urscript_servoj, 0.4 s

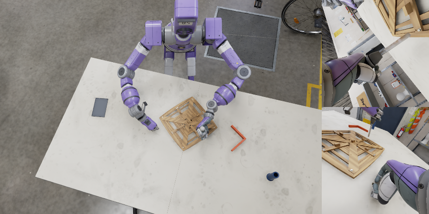R joints 74 42 -42 77 82 -63 -27, 576 -199 -1, -14 15 -98, 71 71 0, 0, tips 18 36 106, 18 58 108, 7 44 74, -10 40 66. L joints 98 42 -86 90 -31 -28 17, 730 134 167, 96 26 -5, -26 97 4, 0, tips 35 -64 102, 20 -38 66, 5 -38 66, -10 -35 60. Torso joints 356. Base. Camera 1170 -88 1689, -40 -4 -92, -1 100 -3
servoj([1.2909, 0.7335, -0.7414, 1.3470, 1.4295, -1.1041, -0.4717]) # right
rq_move(255) # right
set_thumb([0.018, 0.036, 0.106]) # right
set_index([0.018, 0.058, 0.108]) # right
set_middle([0.007, 0.044, 0.074]) # right
set_ring([-0.010, 0.040, 0.066]) # right
servoj([1.7150, 0.7295, -1.4955, 1.5698, -0.5343, -0.4875, 0.2880]) # left
rq_move(255) # left
set_thumb([0.035, -0.064, 0.102]) # left
set_index([0.020, -0.038, 0.066]) # left
set_middle([0.005, -0.038, 0.066]) # left
set_ring([-0.010, -0.035, 0.060]) # left
set_torso([0.356])
set_base([0.000, 0.000, 0.0000])

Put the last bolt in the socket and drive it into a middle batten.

servoj([1.2808, 0.7334, -0.7407, 1.3471, 1.4242, -1.0927, -0.4681]) # right
set_thumb([0.017, 0.036, 0.107]) # right
set_middle([0.007, 0.044, 0.073]) # right
servoj([1.7199, 0.7305, -1.4991, 1.5715, -0.5234, -0.4874, 0.2851]) # left
set_thumb([0.034, -0.064, 0.102]) # left
set_index([0.020, -0.047, 0.057]) # left
set_middle([0.005, -0.046, 0.059]) # left
set_ring([-0.010, -0.043, 0.054]) # left
